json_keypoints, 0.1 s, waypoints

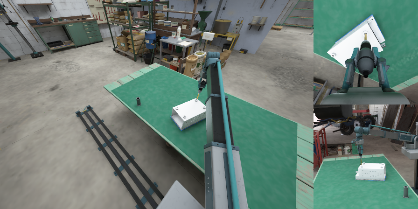R 778 446 301, 0 0 -100, 64 -77 0, 29. Base. Head 44 46. Camera 14 226 811, 50 48 -72, 69 -72 0
{"arm": {"points": [777.3, 446.3, 421.5, 761.7, 464.8, 301.3, 793.4, 426.8, 301.6]}, "base": [0.0, 0.0, 0.000], "head": [0.762, 0.802]}

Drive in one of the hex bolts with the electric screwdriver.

{"arm": {"points": [776.2, 446.1, 417.4, 769.8, 453.5, 297.4, 782.5, 438.2, 297.5]}, "base": [0.0, 0.2, 0.000], "head": [0.751, 0.804]}
